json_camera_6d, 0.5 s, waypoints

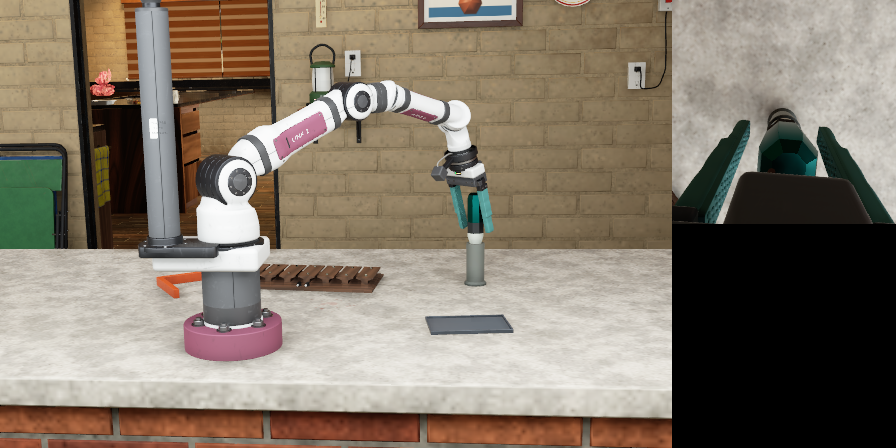R 301 1 1915, 24 91 35, 63 12 -77, 62. Camera 487, -2 -98 -18
{"arm": {"position": [0.301, 0.001, 1.915], "rotation": [0.736, -0.404, 0.543, 0.632, 0.122, -0.765], "gripper": 0.062}}

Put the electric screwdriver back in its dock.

{"arm": {"position": [0.297, -0.015, 1.909], "rotation": [0.736, -0.403, 0.543, 0.632, 0.123, -0.765], "gripper": 0.062}}
